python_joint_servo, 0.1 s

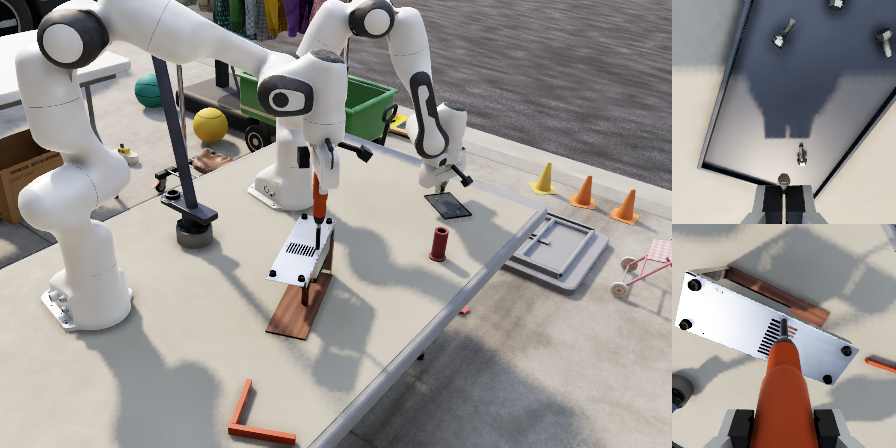R joints 9 -8 32 124 5 63 -9, 441 -15 351, 1 1 -100, 74 -67 0, 35. L joints -40 23 -2 140 4 17 -56, 411 681 41, 0 -1 -100, -18 -98 1, 2. Camera 1164 -1007 1012, -48 70 -53, 80 59 6
right.servo_j([0.157, -0.137, 0.557, 2.156, 0.085, 1.099, -0.162])
right.gripper.move(0.035)
left.servo_j([-0.697, 0.404, -0.033, 2.445, 0.064, 0.302, -0.970])
left.gripper.move(0.002)

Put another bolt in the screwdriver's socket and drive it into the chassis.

right.servo_j([0.158, -0.138, 0.556, 2.160, 0.091, 1.090, -0.166])
right.gripper.move(0.000)
left.servo_j([-0.731, 0.313, 0.041, 2.450, 0.101, 0.450, -1.054])
left.gripper.move(0.000)
